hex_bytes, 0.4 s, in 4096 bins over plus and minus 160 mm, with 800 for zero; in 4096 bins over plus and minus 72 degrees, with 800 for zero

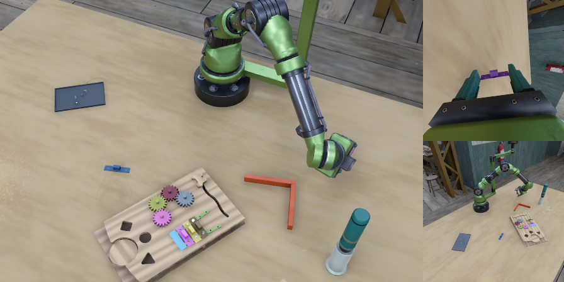R 331 918 694, 47 72 52, 46 -70 55, 64. Camera 993, 0 78 63, 100 0 0

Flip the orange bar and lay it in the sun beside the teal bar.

8028207E27507E6B486DC
